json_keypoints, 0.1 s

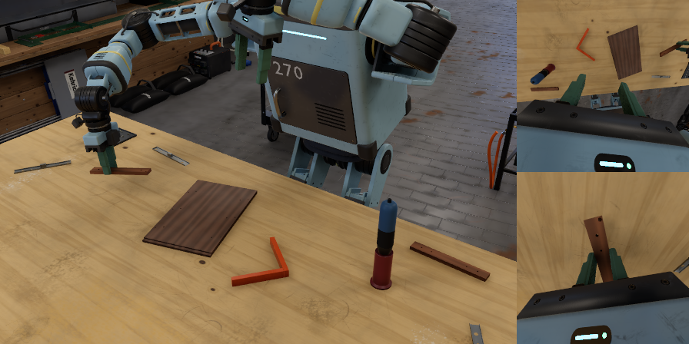R 437 -441 76, 1 12 -99, -92 -40 -5, 25. L 427 96 472, 1 -14 -99, -25 -96 13, 60. Base. Camera 1218 771 836, -66 -56 -50, -63 78 -3
{"right": {"points": [435.9, -455.1, 195.6, 457.2, -432.1, 77.6, 416.2, -449.8, 75.2]}, "left": {"points": [425.5, 113.3, 590.8, 417.4, 57.7, 477.4, 437.1, 134.8, 466.6]}, "base": [0.0, 0.0, 0.000]}

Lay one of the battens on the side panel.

{"right": {"points": [437.8, -433.5, 207.8, 446.8, -396.5, 93.6, 428.1, -404.5, 91.3]}, "left": {"points": [432.3, 125.8, 570.5, 416.3, 59.7, 463.8, 451.2, 129.8, 445.5]}}
